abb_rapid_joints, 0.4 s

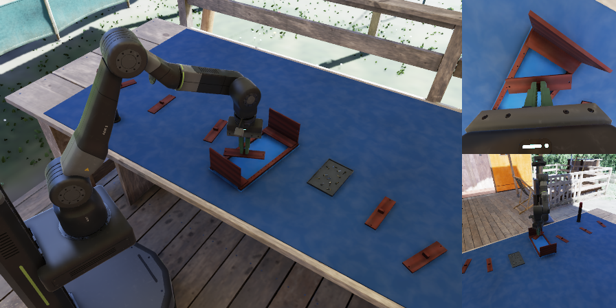R joints 12 40 72 0 68 124, 590 -174 78, -1 0 -100, -70 72 0, 7. Torso joints 303. Base. Camera -21 -920 958, 44 59 -68, 79 -61 -2
MoveAbsJ [11.6,40.1,71.9,0.5,68.2,124.4], vmax, fine, tool0;
g_MoveTo 6.7;
Set_torso [302.8];
Set_base [0.0,0.0,0.0];

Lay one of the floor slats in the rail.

MoveAbsJ [12.0,38.4,75.6,0.1,66.4,147.5], vmax, fine, tool0;
g_MoveTo 0.0;
Set_base [0.0,-0.2,0.0];
